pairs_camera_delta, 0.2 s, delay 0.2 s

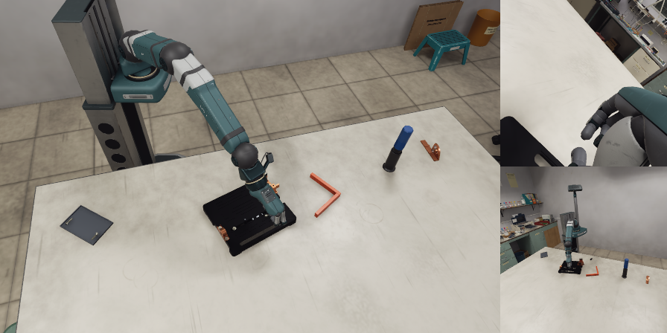R 72 163 1118, 4 64 77, 59 61 -54, 5, tips 18 32 107, 18 62 108, 6 44 74. Base. Camera 1047, 0 -65 -76

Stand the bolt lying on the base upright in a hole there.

position x=-10 y=-4 z=+27 rotation rx=+1.2 ry=+1.1 rz=+0.5 thumb thumb_x=+0 thumb_y=+0 thumb_z=+0 index index_x=+0 index_y=+0 index_z=+0 middle middle_x=+0 middle_y=+0 middle_z=+0 | base forward=+0 left=+0 turn_left=+0.0
